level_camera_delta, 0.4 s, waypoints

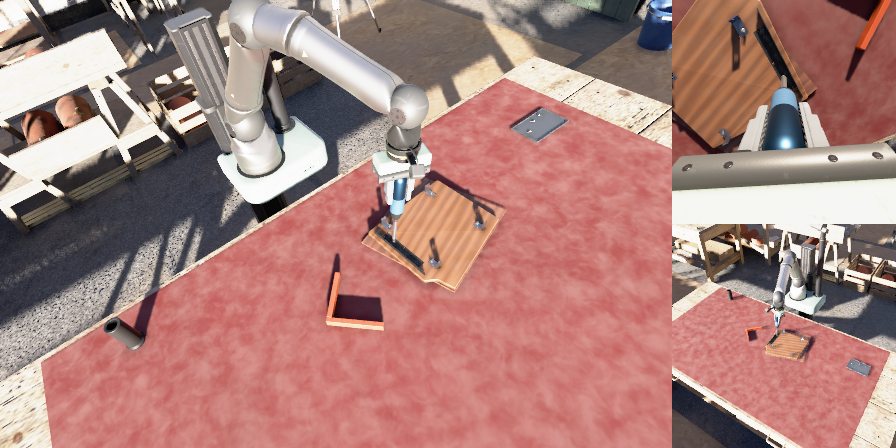R 49 621 565, -9 100 -4, -96 -10 -26, 32. Base. Camera 808, -11 77 62, 99 15 0

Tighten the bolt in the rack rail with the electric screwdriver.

R502503501500500501469
